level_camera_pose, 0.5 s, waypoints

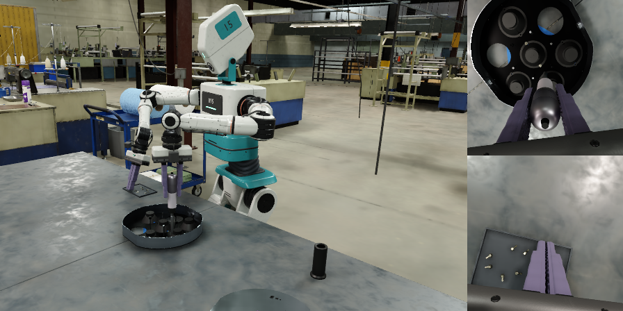R -468 630 1667, -22 94 -26, -78 0 63, 2. L -200 482 1228, -1 100 -1, 95 1 32, 36. Base. Camera 1409, 1 27 96, 100 -3 0
R383658667478594474422500563002 L450620557499600499595501532036 B500500500

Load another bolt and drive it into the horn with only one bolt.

R386652665480596482433500575004 L449609560499600500595501532000
